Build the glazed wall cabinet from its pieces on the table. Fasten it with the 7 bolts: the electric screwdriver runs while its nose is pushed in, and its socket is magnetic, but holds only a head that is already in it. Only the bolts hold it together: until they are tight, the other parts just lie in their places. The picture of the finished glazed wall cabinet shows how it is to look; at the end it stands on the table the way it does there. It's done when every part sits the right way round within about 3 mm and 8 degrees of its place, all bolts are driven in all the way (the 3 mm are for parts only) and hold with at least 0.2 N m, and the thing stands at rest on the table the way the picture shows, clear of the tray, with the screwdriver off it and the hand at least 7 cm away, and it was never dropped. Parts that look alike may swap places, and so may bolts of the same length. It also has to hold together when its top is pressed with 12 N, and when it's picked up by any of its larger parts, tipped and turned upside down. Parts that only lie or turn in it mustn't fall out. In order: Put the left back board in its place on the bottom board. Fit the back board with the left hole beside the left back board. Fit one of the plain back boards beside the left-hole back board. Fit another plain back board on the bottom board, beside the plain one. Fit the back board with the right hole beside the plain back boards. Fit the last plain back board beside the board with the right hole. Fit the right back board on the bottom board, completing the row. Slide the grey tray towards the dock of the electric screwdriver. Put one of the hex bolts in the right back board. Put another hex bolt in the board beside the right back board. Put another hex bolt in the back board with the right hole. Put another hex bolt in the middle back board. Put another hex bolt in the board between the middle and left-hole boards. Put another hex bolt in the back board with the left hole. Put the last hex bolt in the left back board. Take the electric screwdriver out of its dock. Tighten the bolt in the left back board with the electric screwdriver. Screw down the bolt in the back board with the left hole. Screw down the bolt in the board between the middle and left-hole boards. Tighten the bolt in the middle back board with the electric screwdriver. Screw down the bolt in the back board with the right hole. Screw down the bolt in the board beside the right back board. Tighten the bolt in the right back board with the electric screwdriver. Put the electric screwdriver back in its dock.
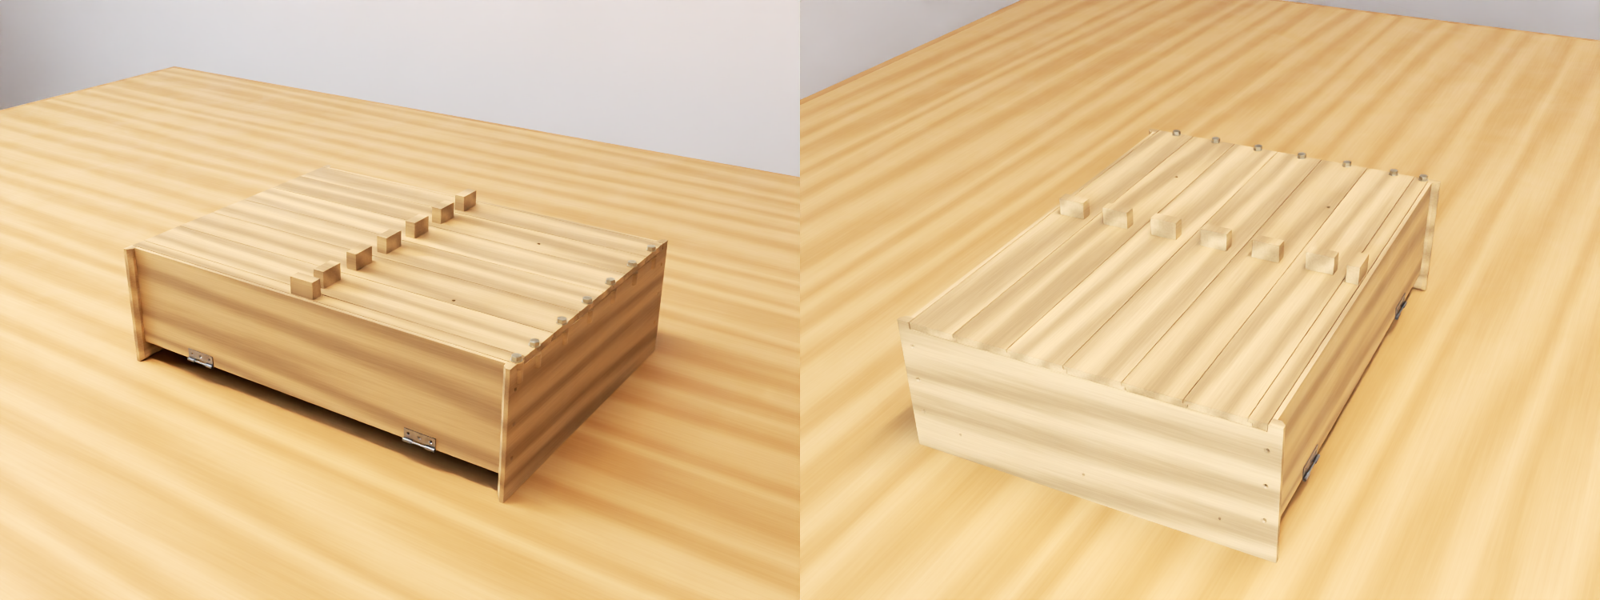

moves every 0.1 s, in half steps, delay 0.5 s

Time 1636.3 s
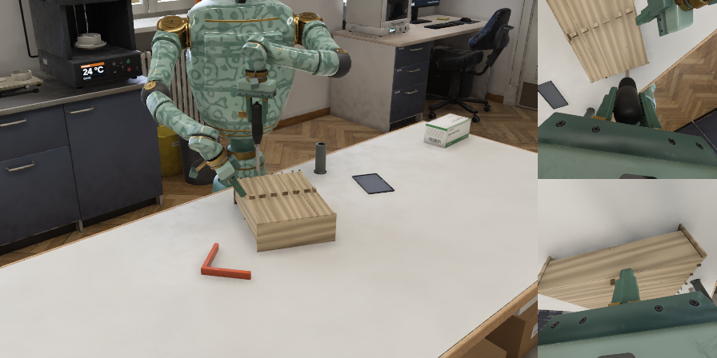C524 R482688632550586513475500597000e413625682 L493642666500600500404500529035e557603697

hold
hold
hold
hold
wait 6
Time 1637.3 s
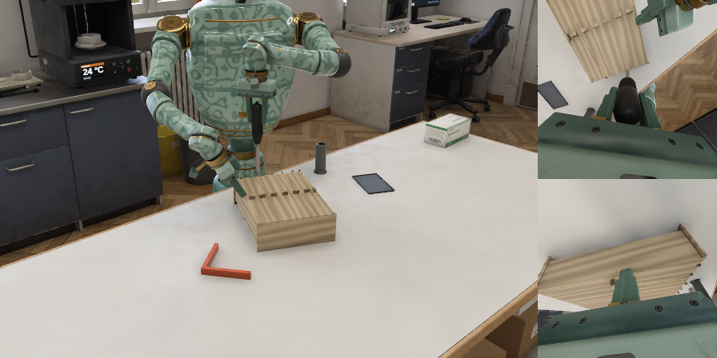C524 R482688632550586513475500597000e413625682 L493642666500600500404500529035e557603697

hold
hold
hold
hold
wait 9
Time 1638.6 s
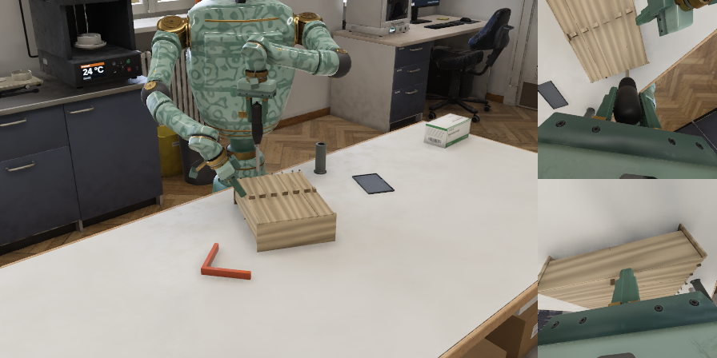C524 R482688632550586513475500597000e413625682 L493642666500600500404500529035e557603697

hold
L503500501
L509502504
L513504507
L514504506
L511504503
L508506503
L504506503
L503506501
L500504500
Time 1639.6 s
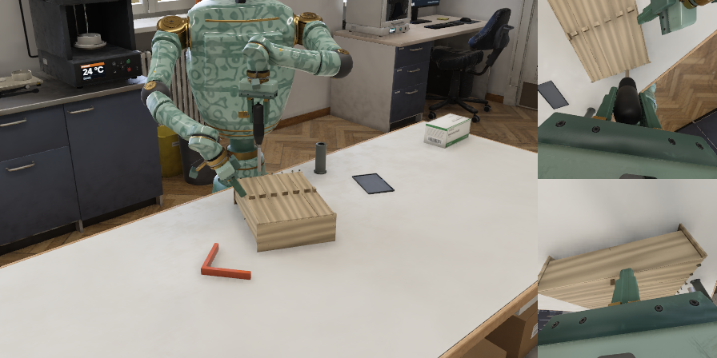C524 R482688632550586513475500597000e413625682 L494643667500600500404500529035e558604697

L500502500e496510502
L500500500
hold
L501498502500494500500
